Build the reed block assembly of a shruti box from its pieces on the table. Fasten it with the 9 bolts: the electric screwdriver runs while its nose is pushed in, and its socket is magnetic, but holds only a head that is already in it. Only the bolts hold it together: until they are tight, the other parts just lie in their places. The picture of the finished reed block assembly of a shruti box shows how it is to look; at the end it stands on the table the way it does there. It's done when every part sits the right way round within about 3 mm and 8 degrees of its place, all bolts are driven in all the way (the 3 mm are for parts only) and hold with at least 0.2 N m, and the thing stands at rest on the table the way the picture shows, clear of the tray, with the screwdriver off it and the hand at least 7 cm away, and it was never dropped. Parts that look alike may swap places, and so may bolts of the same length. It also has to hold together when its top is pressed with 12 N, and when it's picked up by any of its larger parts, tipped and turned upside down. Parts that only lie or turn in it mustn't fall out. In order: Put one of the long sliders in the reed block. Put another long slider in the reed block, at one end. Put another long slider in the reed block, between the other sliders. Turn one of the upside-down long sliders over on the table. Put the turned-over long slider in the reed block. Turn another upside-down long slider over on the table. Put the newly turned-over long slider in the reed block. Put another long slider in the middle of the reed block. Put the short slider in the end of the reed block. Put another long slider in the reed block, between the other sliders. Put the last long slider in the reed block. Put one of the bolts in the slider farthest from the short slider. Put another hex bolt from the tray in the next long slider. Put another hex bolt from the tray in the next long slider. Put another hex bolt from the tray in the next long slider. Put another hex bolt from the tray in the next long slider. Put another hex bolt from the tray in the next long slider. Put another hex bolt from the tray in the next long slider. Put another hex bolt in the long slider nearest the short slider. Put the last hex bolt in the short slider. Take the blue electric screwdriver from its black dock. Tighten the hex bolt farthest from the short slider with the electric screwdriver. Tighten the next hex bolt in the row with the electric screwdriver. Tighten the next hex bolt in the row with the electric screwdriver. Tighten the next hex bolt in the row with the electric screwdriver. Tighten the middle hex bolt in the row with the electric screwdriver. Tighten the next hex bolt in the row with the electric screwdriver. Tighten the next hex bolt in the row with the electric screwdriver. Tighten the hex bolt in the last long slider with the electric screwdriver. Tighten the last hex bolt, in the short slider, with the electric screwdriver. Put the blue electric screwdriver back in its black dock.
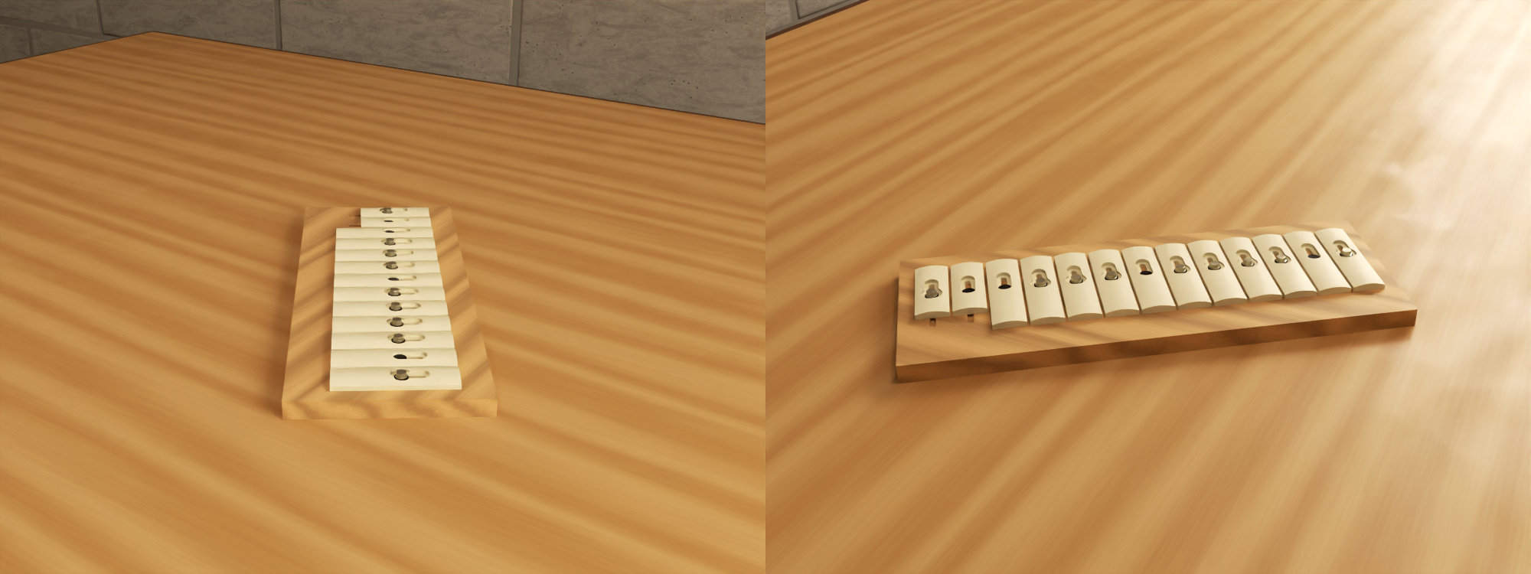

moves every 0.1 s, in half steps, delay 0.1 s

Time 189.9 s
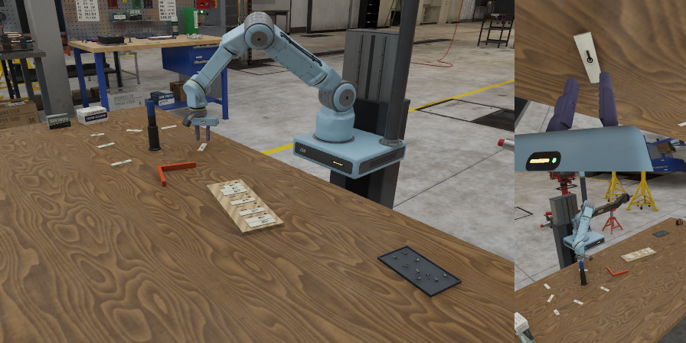C524 R444630630500600501401500512028e501526606

R501504519
R500504507
hold
R500500500
hold
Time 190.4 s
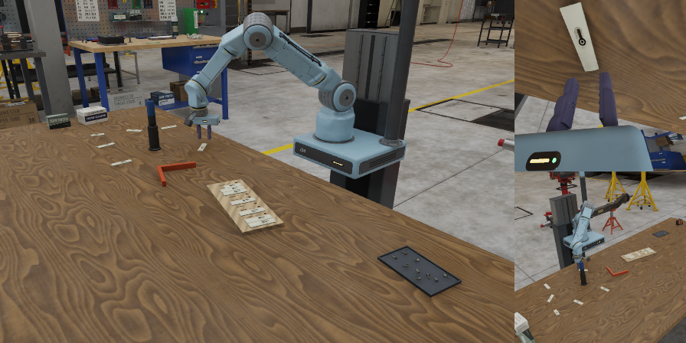C524 R444631635500600504401500512028e501526607

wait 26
R501506502
R502512503
R502518503
R502518503
R502516503499502498500
